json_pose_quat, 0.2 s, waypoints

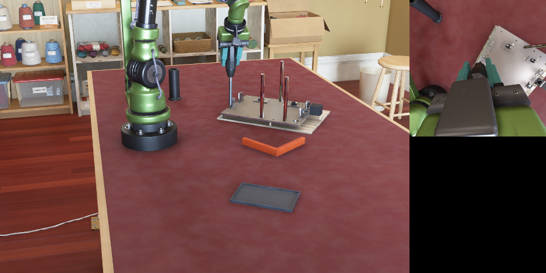R 300 178 186, 0 39 -92, 100 -1 -1, 37. Camera -162 -1522 617, 20 91 -37, 98 -22 -1
{"arm": {"position": [0.300, 0.178, 0.186], "rotation": [0.140, -0.697, -0.690, -0.138], "gripper": 0.037}}

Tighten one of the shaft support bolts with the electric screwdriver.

{"arm": {"position": [0.301, 0.177, 0.187], "rotation": [0.142, -0.697, -0.689, -0.138], "gripper": 0.020}}
